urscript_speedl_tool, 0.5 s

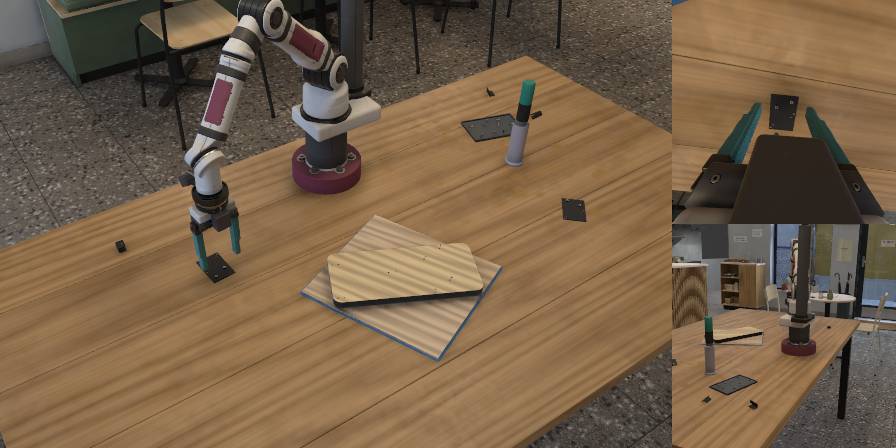R -242 987 1046, 0 100 0, -79 0 -62, 65. Camera 1045, 0 65 76, 100 0 0

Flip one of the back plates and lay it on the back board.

speedl(in_tool([-0.014, 0.003, 0.014, 0.00, 0.00, 0.00]), a=5)
rq_move(47)
